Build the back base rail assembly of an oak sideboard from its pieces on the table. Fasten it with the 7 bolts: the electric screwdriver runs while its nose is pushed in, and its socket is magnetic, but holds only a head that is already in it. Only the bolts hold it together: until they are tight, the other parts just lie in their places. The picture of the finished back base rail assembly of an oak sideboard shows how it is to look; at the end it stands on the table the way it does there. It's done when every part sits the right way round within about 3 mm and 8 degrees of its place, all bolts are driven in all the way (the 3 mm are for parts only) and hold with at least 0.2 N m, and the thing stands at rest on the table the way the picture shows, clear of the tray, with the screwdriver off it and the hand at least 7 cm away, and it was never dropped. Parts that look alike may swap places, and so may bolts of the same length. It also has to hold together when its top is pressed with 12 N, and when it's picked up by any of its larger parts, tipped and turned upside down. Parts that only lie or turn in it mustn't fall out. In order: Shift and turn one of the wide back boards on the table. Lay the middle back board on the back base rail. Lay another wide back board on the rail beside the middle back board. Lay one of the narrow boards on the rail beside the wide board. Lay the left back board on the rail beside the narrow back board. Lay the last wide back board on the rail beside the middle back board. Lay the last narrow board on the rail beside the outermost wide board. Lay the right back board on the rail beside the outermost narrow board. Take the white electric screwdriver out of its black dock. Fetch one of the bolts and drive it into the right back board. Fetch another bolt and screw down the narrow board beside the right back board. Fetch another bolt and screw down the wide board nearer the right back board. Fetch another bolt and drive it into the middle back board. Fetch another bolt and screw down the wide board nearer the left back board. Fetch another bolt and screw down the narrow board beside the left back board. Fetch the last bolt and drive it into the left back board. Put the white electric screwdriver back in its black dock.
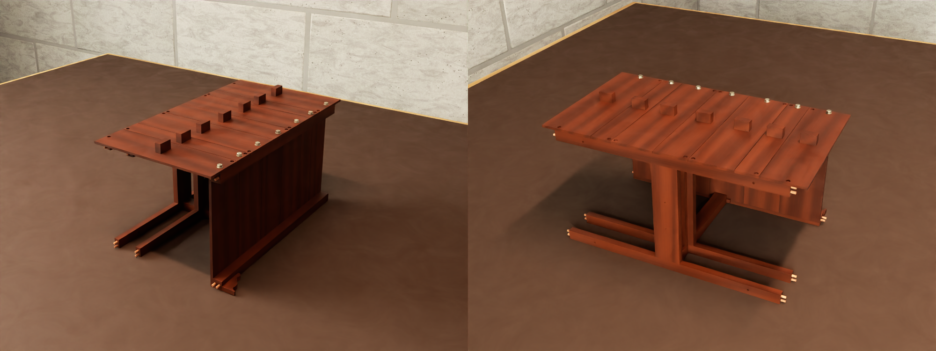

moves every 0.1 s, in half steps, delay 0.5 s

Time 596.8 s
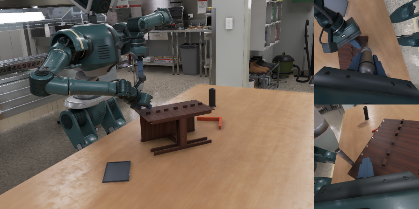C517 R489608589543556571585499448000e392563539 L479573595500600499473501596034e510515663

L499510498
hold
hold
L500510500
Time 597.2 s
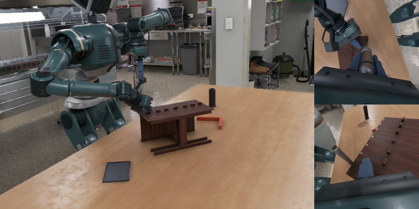C517 R490610589543556571586499448000e393564539 L479573595500600499473501596034e510515663

hold
hold
hold
L500510500
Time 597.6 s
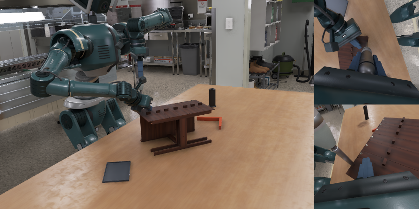C517 R490610589544556571585499448000e393564539 L479573595500600499473501596034e510515663

hold
hold
L500510500
hold
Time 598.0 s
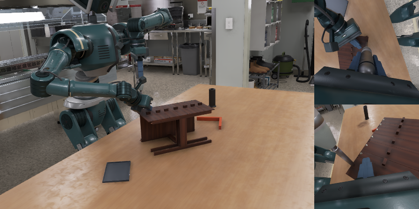C517 R490610589544556571585499448000e393564539 L479574595500600499473501596034e510515663

hold
L500510500
hold
hold
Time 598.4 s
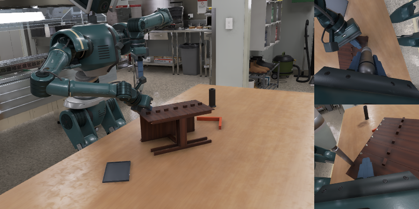C517 R490610589544555571585499448000e393564539 L479574595500600499473501596034e510515663

hold
hold
hold
hold
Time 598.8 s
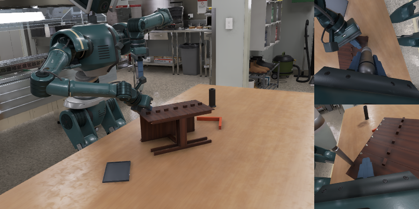C517 R490610589544555571585499448000e393564539 L479574595499600499473501596034e510515663

hold
hold
hold
hold
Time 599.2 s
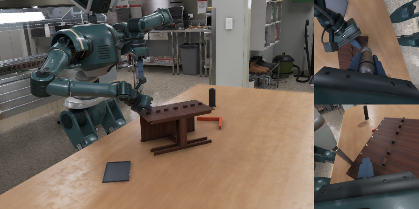C517 R490610589544555571585499448000e393564539 L479574595499600499473501596034e510515663

hold
hold
hold
hold
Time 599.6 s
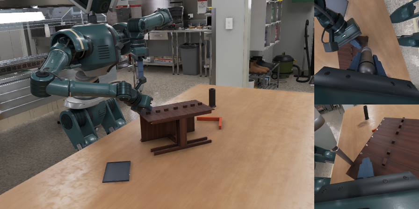C517 R490610589544555571585499448000e393564539 L479574595499600499473501596034e510515663

hold
hold
hold
hold
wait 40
